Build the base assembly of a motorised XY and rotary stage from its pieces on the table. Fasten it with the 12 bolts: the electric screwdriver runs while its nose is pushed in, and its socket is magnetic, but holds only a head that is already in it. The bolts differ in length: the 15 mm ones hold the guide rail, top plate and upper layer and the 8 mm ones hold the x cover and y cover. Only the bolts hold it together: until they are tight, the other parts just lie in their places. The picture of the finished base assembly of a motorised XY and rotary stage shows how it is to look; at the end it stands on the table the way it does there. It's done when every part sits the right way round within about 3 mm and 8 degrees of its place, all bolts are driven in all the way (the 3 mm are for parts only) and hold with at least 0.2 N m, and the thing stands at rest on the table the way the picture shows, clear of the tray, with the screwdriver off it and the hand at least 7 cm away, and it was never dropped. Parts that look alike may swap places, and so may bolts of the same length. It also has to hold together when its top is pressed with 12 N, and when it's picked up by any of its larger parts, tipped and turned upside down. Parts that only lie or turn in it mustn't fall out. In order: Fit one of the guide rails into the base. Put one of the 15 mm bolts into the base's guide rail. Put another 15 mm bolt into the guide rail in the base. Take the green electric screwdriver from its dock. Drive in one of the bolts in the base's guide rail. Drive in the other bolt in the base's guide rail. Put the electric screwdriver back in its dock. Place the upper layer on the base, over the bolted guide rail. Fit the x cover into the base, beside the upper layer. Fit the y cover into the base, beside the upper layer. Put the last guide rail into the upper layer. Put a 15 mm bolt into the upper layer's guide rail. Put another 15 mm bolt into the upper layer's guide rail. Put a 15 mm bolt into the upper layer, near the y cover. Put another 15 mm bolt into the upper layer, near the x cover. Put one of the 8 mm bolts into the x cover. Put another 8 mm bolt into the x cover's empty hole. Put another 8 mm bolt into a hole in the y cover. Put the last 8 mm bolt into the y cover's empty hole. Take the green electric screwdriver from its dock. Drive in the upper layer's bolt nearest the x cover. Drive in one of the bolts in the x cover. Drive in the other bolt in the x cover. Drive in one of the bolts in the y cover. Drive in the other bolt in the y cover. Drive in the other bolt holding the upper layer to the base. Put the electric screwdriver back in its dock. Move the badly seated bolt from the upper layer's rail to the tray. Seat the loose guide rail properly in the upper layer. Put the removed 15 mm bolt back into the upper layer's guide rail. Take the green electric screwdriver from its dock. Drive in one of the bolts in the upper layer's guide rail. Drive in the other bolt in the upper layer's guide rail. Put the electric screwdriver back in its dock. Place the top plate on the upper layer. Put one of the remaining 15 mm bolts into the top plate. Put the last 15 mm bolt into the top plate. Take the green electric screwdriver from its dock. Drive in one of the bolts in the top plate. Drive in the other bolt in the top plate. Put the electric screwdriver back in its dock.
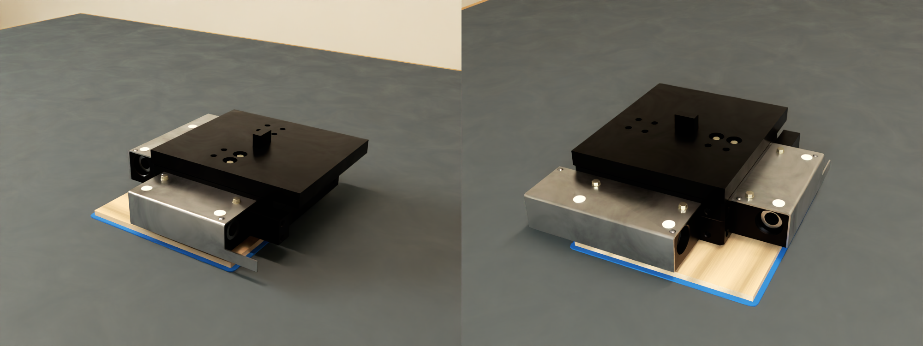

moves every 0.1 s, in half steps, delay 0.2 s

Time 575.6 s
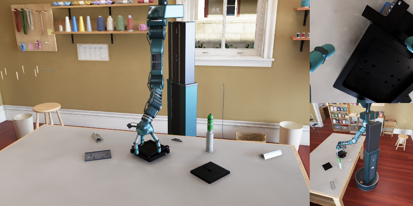C518 R482681612497600496574505568128t500444657i570541653m431540653e501607690

R502508501498500503500
R501510503
R501512503
R499512502
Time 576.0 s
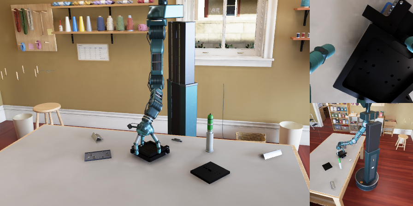C518 R482682612495600495573507567128t500444657i570541652m431540653e501607690

R499512502
hold
R499502497
R500502500
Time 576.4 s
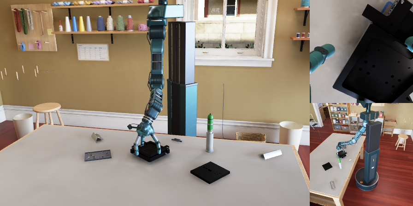C518 R482683612495600495573507568128t500444657i570541652m431540653e501607689

hold
hold
hold
hold
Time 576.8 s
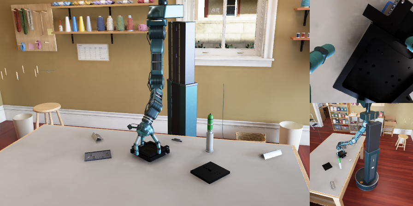C518 R482682611495600495573506568128t500444657i570541652m431540653e501607689

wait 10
R499502504
R499500504
R498498503
R499494502
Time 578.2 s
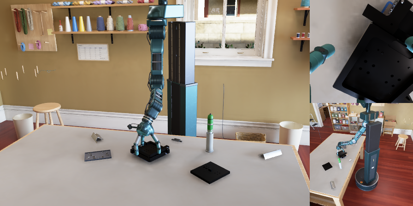C518 R482682612495600495573507568128t500444657i570541652m431540653e501607690

hold
R500494500
hold
hold
